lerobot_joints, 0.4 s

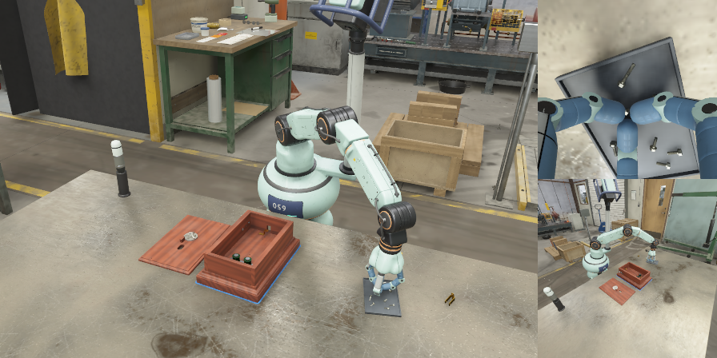R joints -44 55 59 -9 63 -7, 432 447 8, -4 -6 -100, 57 82 -7, 7, tips 0 -11 133, 10 6 132, -10 6 133. Torso joints 180. Base. Camera 1561 565 907, -82 -34 -45, -39 92 2
{"j1.pos": -44.3, "j2.pos": 54.7, "j3.pos": 58.5, "j4.pos": -9.2, "j5.pos": 63.1, "j6.pos": -6.7, "grip.pos": 5, "thumb_x.pos": 0.0, "thumb_y.pos": -11.1, "thumb_z.pos": 132.6, "index_x.pos": 9.8, "index_y.pos": 5.9, "index_z.pos": 132.3, "middle_x.pos": -10.1, "middle_y.pos": 5.8, "middle_z.pos": 132.7, "t1.pos": 180.0, "forward.pos": 0.0, "left.pos": 0.0, "turn_left.pos": 0.0}

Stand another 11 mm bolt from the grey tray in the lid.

{"j1.pos": -44.2, "j2.pos": 55.2, "j3.pos": 58.4, "j4.pos": -9.3, "j5.pos": 62.7, "j6.pos": -6.8, "grip.pos": 5, "thumb_x.pos": 0.0, "thumb_y.pos": -11.2, "thumb_z.pos": 132.7, "index_x.pos": 10.0, "index_y.pos": 6.1, "index_z.pos": 132.5, "middle_x.pos": -10.4, "middle_y.pos": 5.6, "middle_z.pos": 132.2, "t1.pos": 180.0, "forward.pos": 0.0, "left.pos": -0.1, "turn_left.pos": 0.0}
